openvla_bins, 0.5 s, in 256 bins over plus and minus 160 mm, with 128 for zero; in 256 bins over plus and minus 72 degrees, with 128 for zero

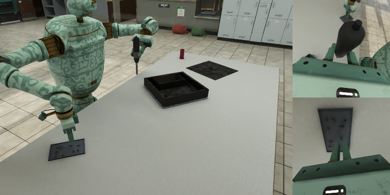R -331 179 889, 0 87 50, -48 -44 76, 10. L -56 -238 1122, -38 89 -27, -87 -24 43, 35. Base. Camera 1407, 0 -87 -50

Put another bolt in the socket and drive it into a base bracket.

128 126 128 128 128 128 23 129 126 128 128 128 128 0 128 128 128
